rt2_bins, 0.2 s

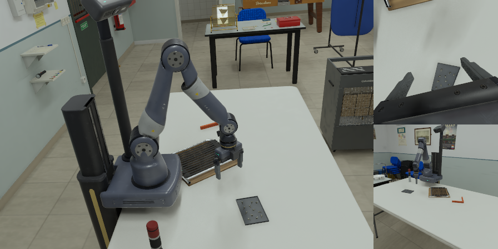R 384 52 139, -1 0 -100, 76 65 0, 110. Base. Camera 389 -1074 986, -13 87 -48, 99 9 -10

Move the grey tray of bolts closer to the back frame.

0 151 104 124 128 127 94 1 128 128 128
